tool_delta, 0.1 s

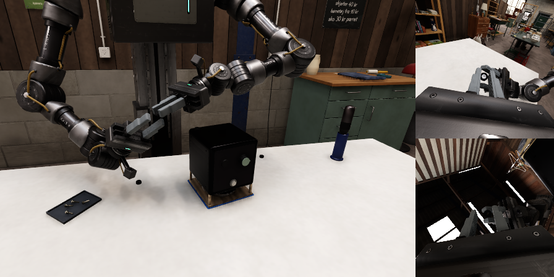R -131 199 557, 75 -61 -25, 61 50 62, 34. L -113 174 569, -68 26 -68, -71 0 71, 17. Base. Camera 447, 1 40 92, 100 -2 0

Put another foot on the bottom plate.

R499501479496504490500 L494496459500492501483 B500500500
